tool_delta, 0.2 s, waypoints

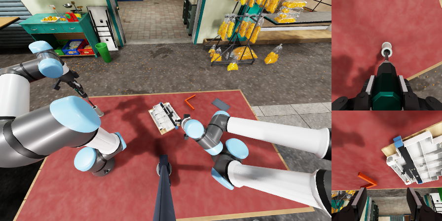R 123 662 360, 1 82 58, -100 0 1, 61. L -585 542 530, -1 100 0, -89 -1 45, 33. Camera 852, 0 83 56, 100 0 0

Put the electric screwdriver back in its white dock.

R500500500500500500501 L502500530502501500467
